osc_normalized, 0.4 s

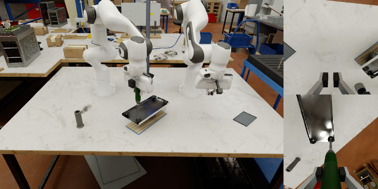R 565 -57 299, 0 0 -100, 73 68 0, 31. L 497 358 256, -1 -6 -100, 6 -100 6, 10. Camera 1458 -22 805, -86 -1 -51, -2 100 0

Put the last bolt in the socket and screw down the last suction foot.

[0.000, 0.000, 0.000, 0.000, 0.000, 0.000, 0.49, 0.016, 0.051, 0.011, 0.063, -0.013, -0.059, 0.75]
